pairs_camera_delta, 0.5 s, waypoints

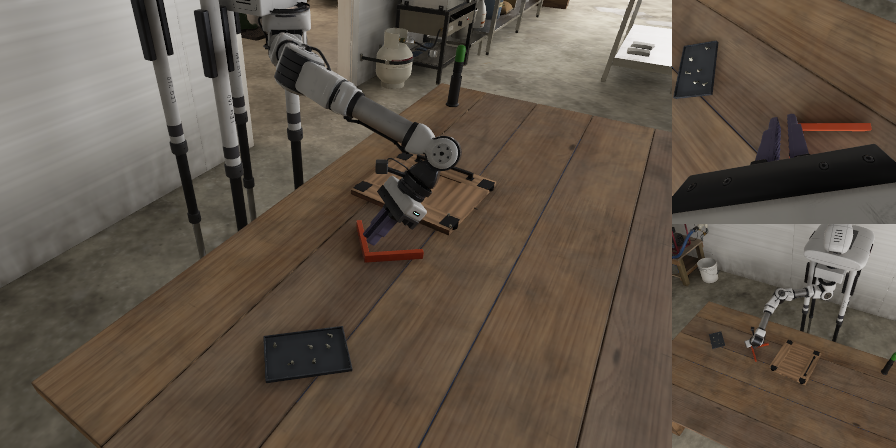R 75 25 958, -60 73 33, -29 -58 76, 12. Base. Camera 672, 0 -80 -60

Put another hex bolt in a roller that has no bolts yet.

position x=-83 y=+69 z=-31 rotation rx=-7.0 ry=-14.0 rz=+15.7 | base forward=+0 left=-1 turn_left=+0.0
